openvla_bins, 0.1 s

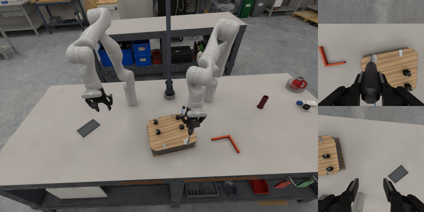R -309 10 851, 5 71 71, -99 11 -4, 56. L 180 101 845, 5 72 69, -100 5 2, 30. Camera 929, -5 -71 -71

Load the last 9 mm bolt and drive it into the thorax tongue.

128 128 128 128 128 128 166 128 128 128 128 128 128 59
